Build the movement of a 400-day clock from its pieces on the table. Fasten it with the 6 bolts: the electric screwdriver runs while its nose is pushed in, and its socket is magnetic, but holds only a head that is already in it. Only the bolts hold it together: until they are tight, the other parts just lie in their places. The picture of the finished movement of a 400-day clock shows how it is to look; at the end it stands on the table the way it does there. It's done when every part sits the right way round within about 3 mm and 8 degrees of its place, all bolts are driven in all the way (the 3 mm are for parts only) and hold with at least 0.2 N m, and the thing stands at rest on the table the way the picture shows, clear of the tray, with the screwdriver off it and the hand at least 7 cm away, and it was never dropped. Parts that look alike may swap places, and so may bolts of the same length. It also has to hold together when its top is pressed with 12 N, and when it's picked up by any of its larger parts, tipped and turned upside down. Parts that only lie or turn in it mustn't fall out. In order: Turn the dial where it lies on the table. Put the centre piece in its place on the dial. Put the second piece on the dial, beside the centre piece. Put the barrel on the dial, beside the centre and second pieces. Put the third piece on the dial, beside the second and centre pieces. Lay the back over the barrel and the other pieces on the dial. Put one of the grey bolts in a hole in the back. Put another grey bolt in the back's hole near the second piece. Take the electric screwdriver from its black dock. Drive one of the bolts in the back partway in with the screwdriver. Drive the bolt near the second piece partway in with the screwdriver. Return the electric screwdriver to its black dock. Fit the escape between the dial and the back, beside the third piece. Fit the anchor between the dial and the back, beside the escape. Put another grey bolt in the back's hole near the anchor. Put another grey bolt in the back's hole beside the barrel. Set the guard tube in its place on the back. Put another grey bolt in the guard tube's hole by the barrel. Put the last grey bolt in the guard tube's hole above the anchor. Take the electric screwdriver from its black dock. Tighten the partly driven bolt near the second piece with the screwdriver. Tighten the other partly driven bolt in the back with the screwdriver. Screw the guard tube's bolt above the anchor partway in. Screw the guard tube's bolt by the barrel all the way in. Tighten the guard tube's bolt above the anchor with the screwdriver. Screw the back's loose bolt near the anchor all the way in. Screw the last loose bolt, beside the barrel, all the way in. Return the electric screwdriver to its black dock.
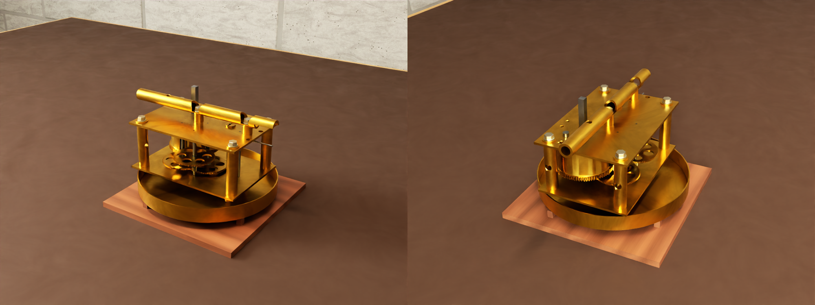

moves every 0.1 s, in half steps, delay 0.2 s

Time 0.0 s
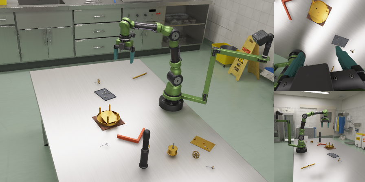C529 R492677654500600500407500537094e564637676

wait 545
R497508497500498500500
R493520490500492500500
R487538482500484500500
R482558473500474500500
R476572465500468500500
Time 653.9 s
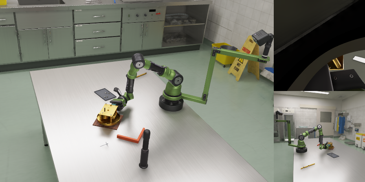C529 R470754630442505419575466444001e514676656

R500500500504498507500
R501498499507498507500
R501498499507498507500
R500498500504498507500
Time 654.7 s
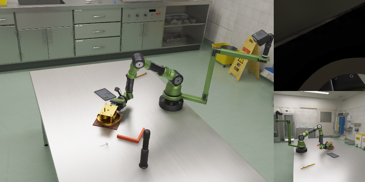C529 R470754629444506417580478444001e514676656

R501502499506498509500
R501500499506498509500
R501500499506498509500
R501500499504500507500
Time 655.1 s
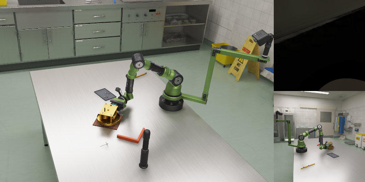C529 R471754629444505417582486444001e513677656

R501500499503500506500
R501500499504500507500
R501500499504498507500
R501500499506498509500
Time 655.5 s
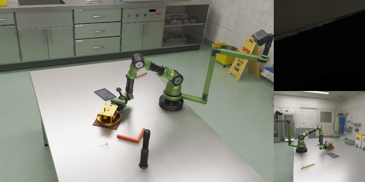C529 R471754629444504417583492444001e513677656

R501500499506500509500
R500500500504500507500
R500500500
hold
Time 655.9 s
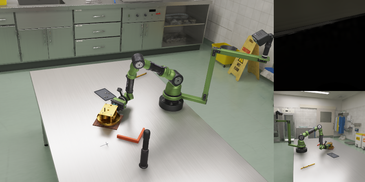C529 R471754629445504417583499444001e513677656

hold
hold
hold
hold
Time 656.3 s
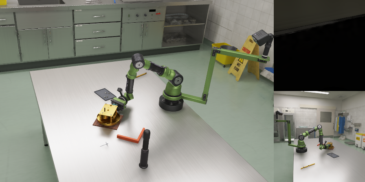C529 R471754629445504417583500445001e513677657

hold
hold
hold
hold
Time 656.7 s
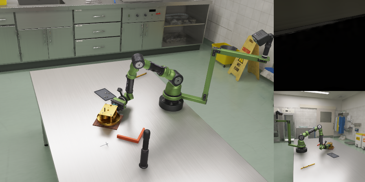C529 R471754629445504417583500445001e513677657

hold
hold
hold
hold
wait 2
